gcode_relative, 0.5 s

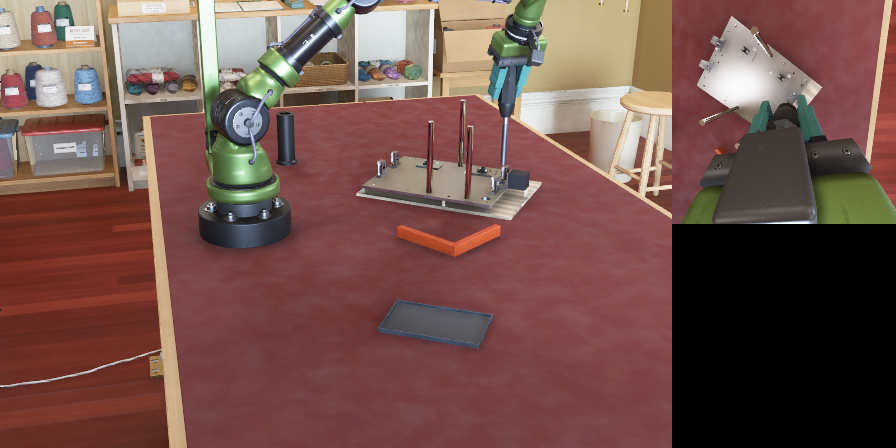R 532 79 214, -4 39 -92, 99 12 0, 37. Camera -162 -1522 617, 20 91 -37, 98 -22 -1

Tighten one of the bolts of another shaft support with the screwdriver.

G91 G1 X6.4 Y2.5 Z-3.5 A0.0 B0.0 C0.0 S20.4
